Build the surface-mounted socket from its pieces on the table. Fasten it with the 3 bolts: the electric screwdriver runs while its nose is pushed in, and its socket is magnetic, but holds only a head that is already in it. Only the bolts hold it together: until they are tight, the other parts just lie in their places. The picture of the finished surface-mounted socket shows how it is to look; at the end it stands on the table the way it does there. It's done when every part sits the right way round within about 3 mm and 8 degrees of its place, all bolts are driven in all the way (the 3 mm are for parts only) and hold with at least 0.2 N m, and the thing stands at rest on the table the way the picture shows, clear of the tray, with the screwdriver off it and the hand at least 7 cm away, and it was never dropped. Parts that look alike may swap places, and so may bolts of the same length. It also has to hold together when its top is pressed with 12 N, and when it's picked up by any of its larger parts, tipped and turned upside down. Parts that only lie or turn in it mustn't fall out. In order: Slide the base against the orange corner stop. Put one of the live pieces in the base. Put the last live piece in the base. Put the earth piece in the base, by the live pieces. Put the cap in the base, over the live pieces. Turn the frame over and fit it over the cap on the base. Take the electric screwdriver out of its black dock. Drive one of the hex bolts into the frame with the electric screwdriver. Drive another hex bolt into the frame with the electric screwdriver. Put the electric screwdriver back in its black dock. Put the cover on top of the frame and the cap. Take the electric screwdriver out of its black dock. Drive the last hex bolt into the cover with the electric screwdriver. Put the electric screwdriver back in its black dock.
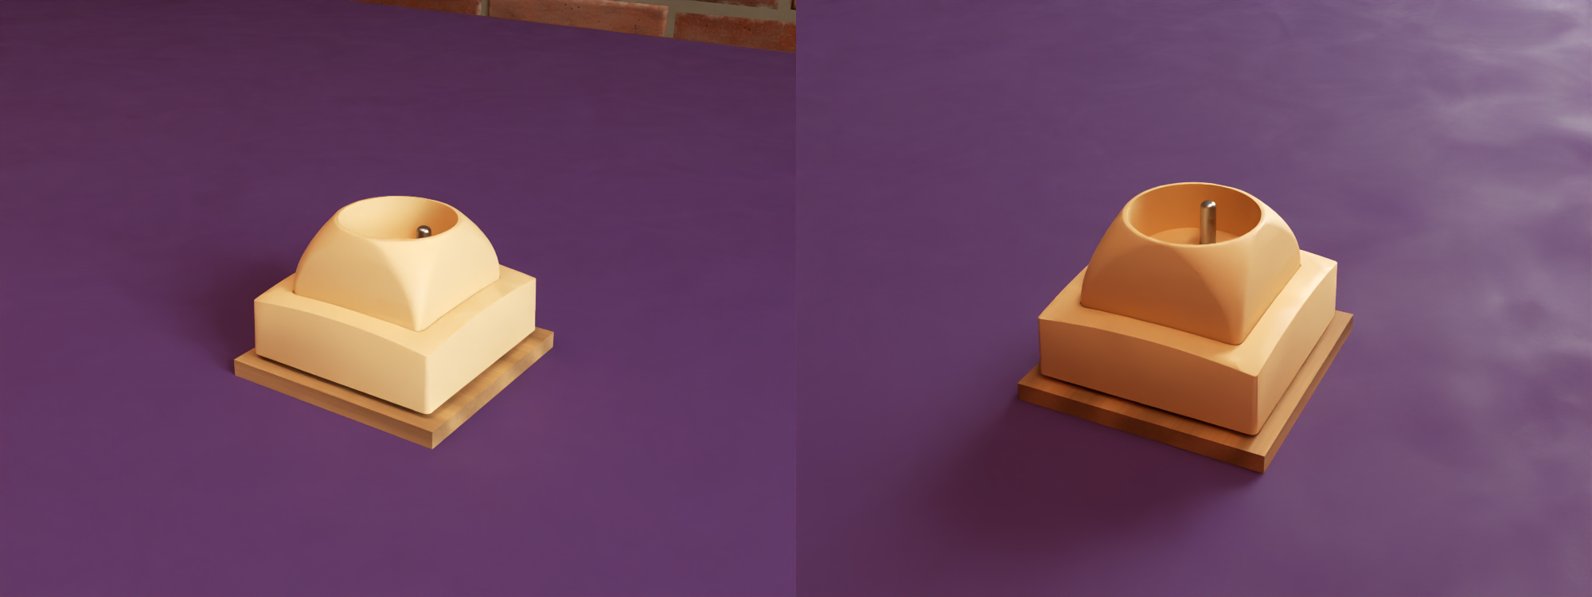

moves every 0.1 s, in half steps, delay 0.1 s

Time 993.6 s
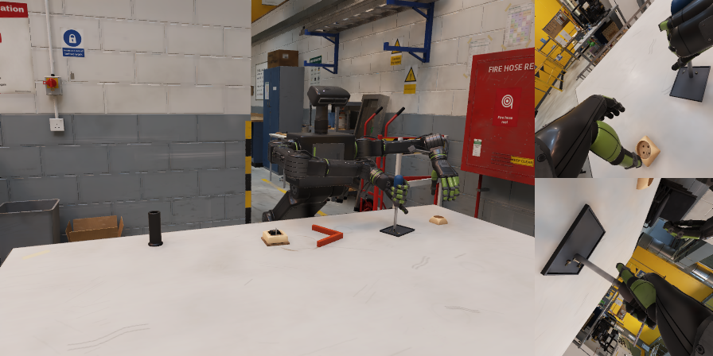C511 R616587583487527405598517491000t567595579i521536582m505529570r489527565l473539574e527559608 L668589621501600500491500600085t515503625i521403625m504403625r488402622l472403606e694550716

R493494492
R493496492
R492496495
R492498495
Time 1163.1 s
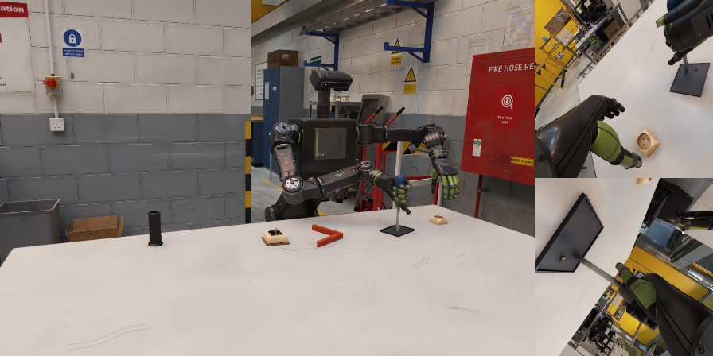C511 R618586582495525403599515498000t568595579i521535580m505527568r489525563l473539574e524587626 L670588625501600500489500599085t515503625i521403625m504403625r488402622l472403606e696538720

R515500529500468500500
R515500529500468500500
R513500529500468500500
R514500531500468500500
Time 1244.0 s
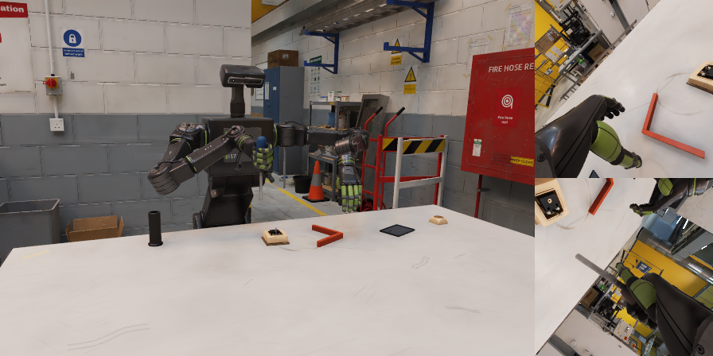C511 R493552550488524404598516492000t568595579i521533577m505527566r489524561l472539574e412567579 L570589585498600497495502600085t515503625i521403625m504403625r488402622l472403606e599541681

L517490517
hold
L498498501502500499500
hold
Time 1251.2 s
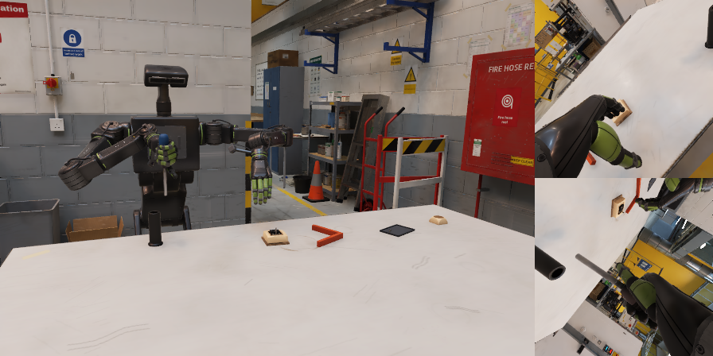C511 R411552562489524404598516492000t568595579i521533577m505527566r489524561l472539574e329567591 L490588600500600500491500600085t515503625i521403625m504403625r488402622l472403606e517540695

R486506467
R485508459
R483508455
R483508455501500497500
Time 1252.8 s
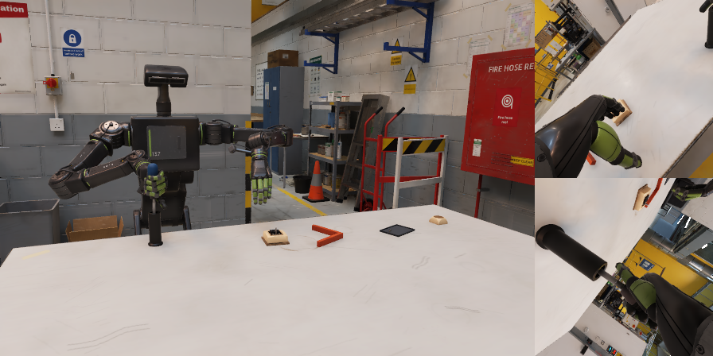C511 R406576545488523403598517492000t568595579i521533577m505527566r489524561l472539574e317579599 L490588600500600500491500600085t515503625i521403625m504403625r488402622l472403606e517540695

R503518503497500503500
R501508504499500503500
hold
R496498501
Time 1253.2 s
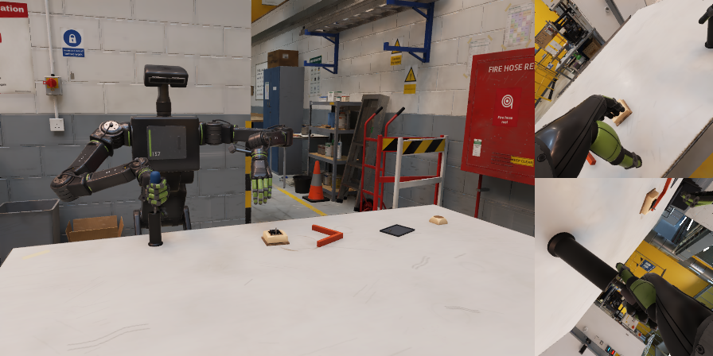C511 R407580546487521403598519491000t567595579i521533577m505527566r489524561l472539574e318580600 L490588600500600500491500600085t515503625i521403625m504403625r488402622l472403606e517540695

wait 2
R496498501
R496502501
R497508503
R496510501
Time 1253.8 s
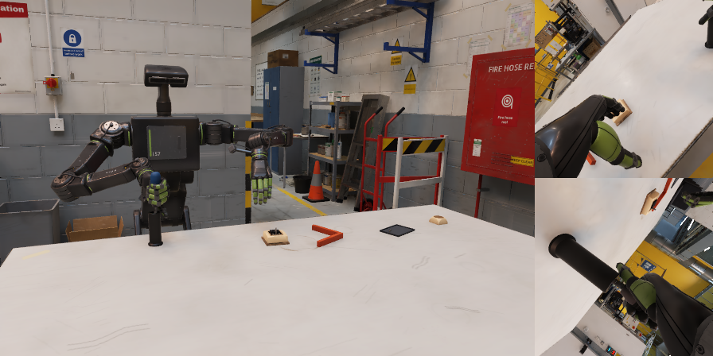C511 R407581546487522403598519491000t566596579i521533577m505527566r489524561l472539574e317581600 L490588600500600500491500600085t515503625i521403625m504403625r488402622l472403606e517540695

R496512500
R496496500
hold
hold
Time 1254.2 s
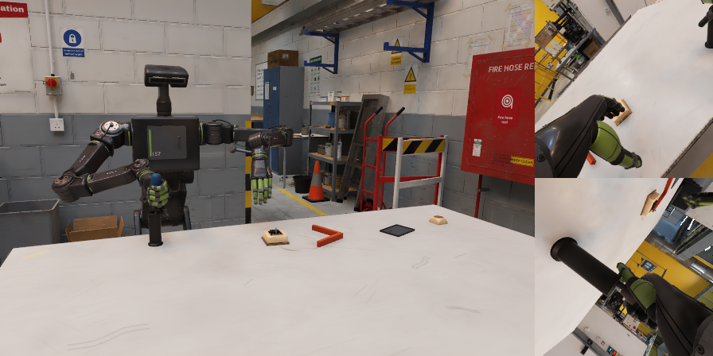C511 R408582546487522403598519491000t567596578i521533577m505527566r489524561l472539574e318581600 L490588600500600500491500600085t515503625i521403625m504403625r488402622l472403606e517540695

hold
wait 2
Rt500499502i500500496m500502496r500502497l500500498
Ri501510510m500509516r500509515l499505505
Ri501531523m500530536r499528535l497519513
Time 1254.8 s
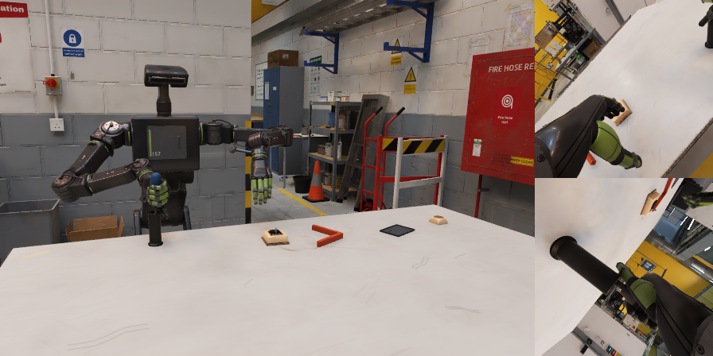C511 R408582546487522403598519491000t568595578i521535580m505528569r489525565l472541575e318581600 L490588600500600500491500600085t515503625i521403625m504403625r488402622l472403606e517540695

Ri502545525m500551541r498548540l497524515
R496496500t499499501i502538514m500545526r497550528l497521509
Ri502523505m500528510r498531511l498513505
Rt501498501i501507501m500513502r499511502
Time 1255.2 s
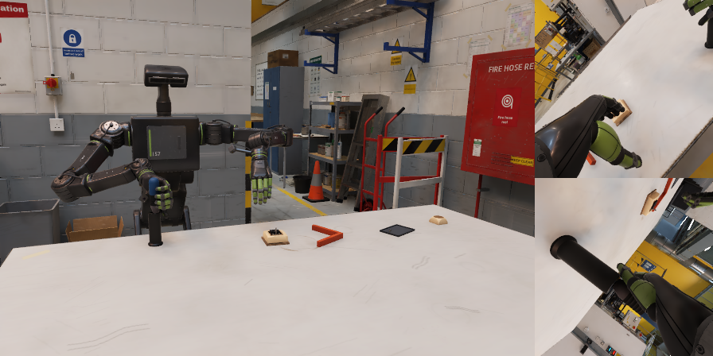C511 R407581546487522403598519491000t564597579i523580604m505578610r487578606l469566590e318581600 L490588600500600500491500600085t515503625i521403625m504403625r488402622l472403606e517540695

R496500500t500498501i500501501
hold
Rt501498501
hold
hold
Rt504497502
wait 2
Rt504497502
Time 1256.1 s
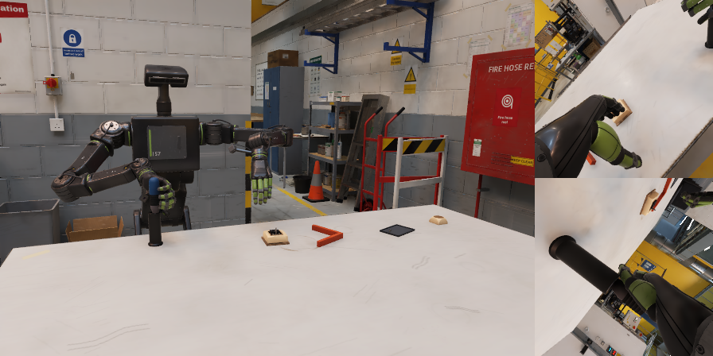C511 R408581546487522403598519491000t563596580i523581605m505584611r486579606l469568591e318581600 L490588600500600500491500600085t515503625i521403625m504403625r488402622l472403606e517540695

hold
Rt503498502
Rt504498502
Rt504497501
Rt504497501
Rt501499501
Rt503497501
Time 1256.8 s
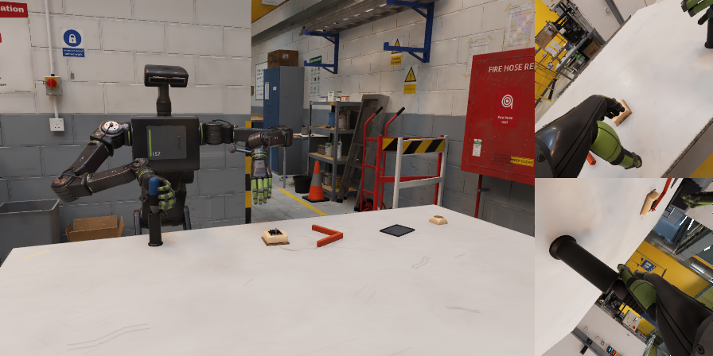C511 R407581546487522403598519491000t565596580i523581605m505584611r486579606l469568591e318581600 L490588600500600500491500600085t515503625i521403625m504403625r488402622l472403606e517540695

Rt504497501
Rt502498500
hold
hold
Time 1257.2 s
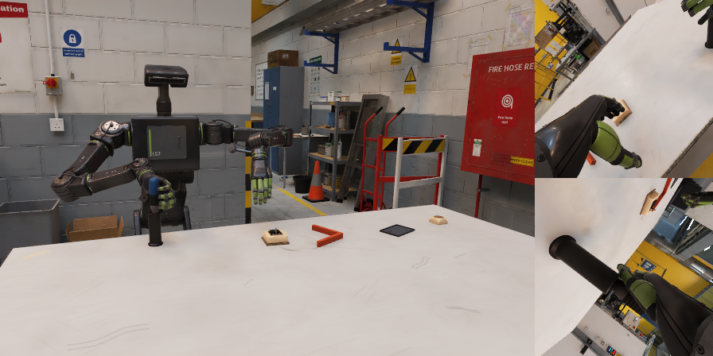C511 R407581546487522403598519491000t563596580i523581605m505584611r486579606l469568591e318581600 L490588600500600500491500600085t515503625i521403625m504403625r488402622l472403606e517540695

hold
Rt505497501
hold
hold
Rt504497501
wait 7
Rt504496500
hold
hold
Rt505497501
Rt507496501
hold
hold
hold
hold
Rt506496502
hold
hold
Rt506497502
hold
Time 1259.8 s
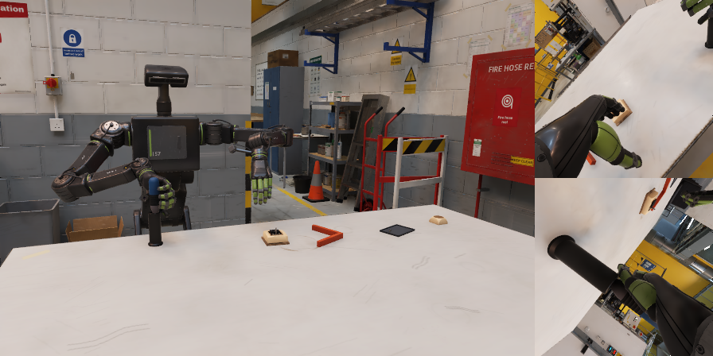C511 R407581546487522403598519491000t566595580i523581605m505584611r486579606l469568591e318581600 L490588600500600500491500600085t515503625i521403625m504403625r488402622l472403606e517540695

Rt506496501
hold
Rt505496501
Rt505496501
hold
Rt504497501
hold
hold
hold
hold
Rt503497501
hold
hold
hold
hold
hold
hold
hold
Rt505497501
hold
hold
hold
Rt504497501
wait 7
Rt503497501
hold
hold
hold
hold
hold
hold
Rt505497502
Lt500502500i501498500m500499500r500504500
Rt505497501 Lt500505499i501495500m501496500r500525496l501513504
Rt505496501 Lt501507499i502494500m502493501r501550476l505542497
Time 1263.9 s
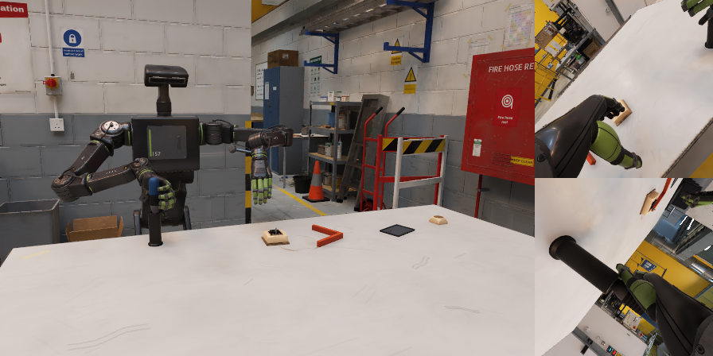C511 R407581546487522403598519491000t566595580i523581605m505584611r486579606l469568591e318581600 L490588600500600500491500600089t514505624i522400625m504401625r488410621l473407608e517540695

Rt503497501 Lt501507499i502494499m502492500r502550453l507556472
Rt504496501 Lr501530451l504541452
Lr500509471l501514458
Rt503497501 Lr501501490l500500482
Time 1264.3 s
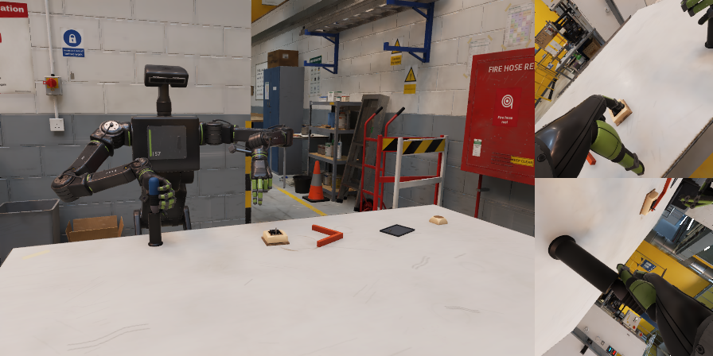C511 R408581546487522403598519491000t565595580i523581605m505584611r486579606l469568591e318581600 L490588600500600500491500600096t516512623i524394624m506394625r489460570l478463567e517540695

Lr501499497l500499493
Lr501500498l500499497
Rt504497501 Lr500500498
Ll501500499
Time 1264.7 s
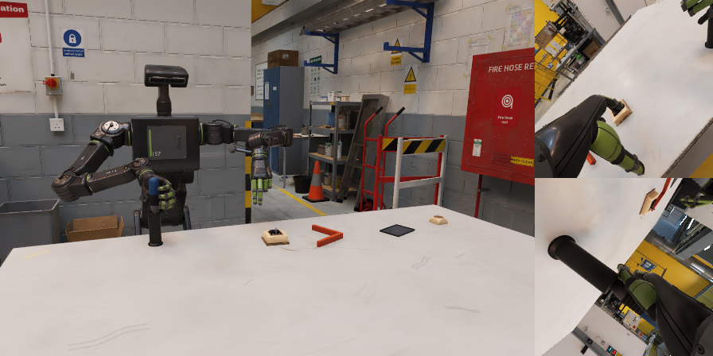C511 R408581546487522403598519491000t564596580i523581605m505584611r486579606l469568591e318581600 L490588600500600500491500600096t516512623i524394624m506394625r490460566l479461560e517540695

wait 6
Rt505497501
hold
hold
hold
hold
hold
Rt503498500
hold
hold
R498502501 L498498501500502500500t499495501i500505501m500505500
R501502504t504497501 L498500501500506500500
R508504505 L501502502500514500500t500493501i500507501m500505500
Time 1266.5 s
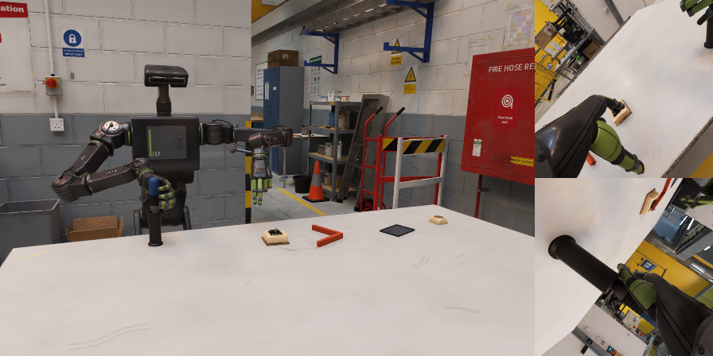C511 R408581546487522403598519491000t565595579i523581605m505584611r486579606l469568591e318581600 L490588600500600500493500600095t515508624i524399625m506397625r490460566l479461560e517540695

R519502510 L503506503500522500500m500505500
R526500514t501499501 L504510505500528500500t500489502i500505501m500505501l500500499
R530498517t498502500 L505510507500534500500t501473501i499512501m500513500r500500498l500500498
R533500520t497502500 L506508504500536500500t501469500i499515502m500515500r500500497l501500497
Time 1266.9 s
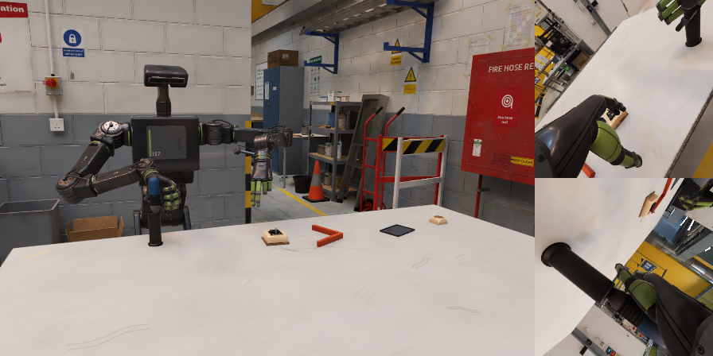C511 R413582549487522403598520491000t568594581i523581605m505584611r486579606l469568591e323582600 L492591601500600501513499599074t515495626i523406626m506405626r490460565l479461559e517541697

R541498525t497502499 L506508504500536500500t502460493i499521500m500520498r500500497
R549496529 L506510504498536501500t502470491i499520497m500521496r500500497l501499497
R556490535501502497500 L505510502498536501500t499523500i501493498m500495500r500500502l500500502
R547478534504504494500 L505510502499536498500t498528504i501492499m500494502r500499503l500500503
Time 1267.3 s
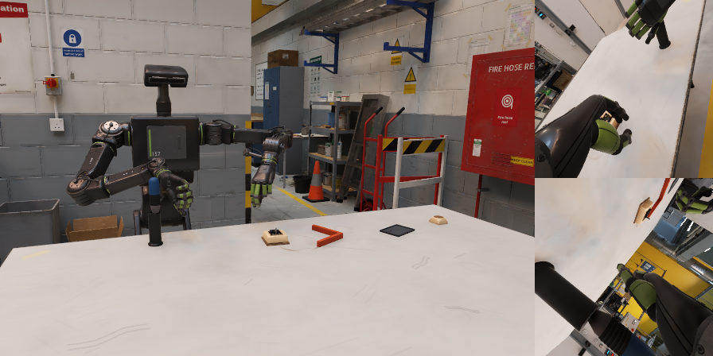C511 R424581554487522403598519491000t565596580i523581605m505584611r486579606l469568591e335584600 L493593601500600500539500592021t517462621i522427625m506426623r490460562l479461556e517542697

R520458525508506488500 L506510504499536498500t498531503i501487500m500488502l500500503
R492436512512508485500 L506508504500536500500
R467416504516510481500 L503508503500536500500r500500501l500500501
R452412498520512478500 L504510505500536500500t500502500
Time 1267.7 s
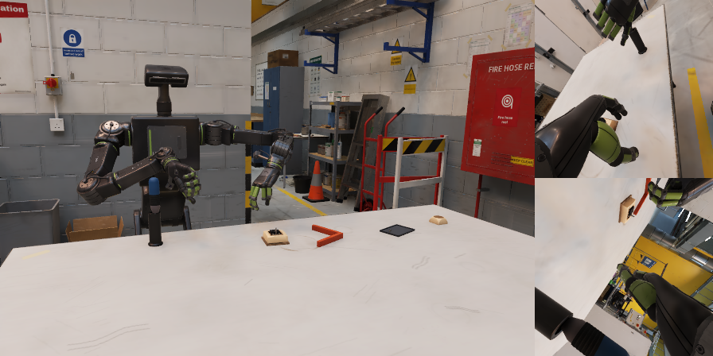C511 R424569558484532407599510487000t565596580i523581605m505584611r486579606l469568591e341582599 L495596602500600500563500578063t515492624i523414625m506414625r490460566l479461559e517545693

R447424496519514476500 L507510506500536500500e496504478
R447446496519516476500 L507510506500536500500
R443468496521516475500 L507510506499534498500
R440486494523516475500 L504510505499534498500
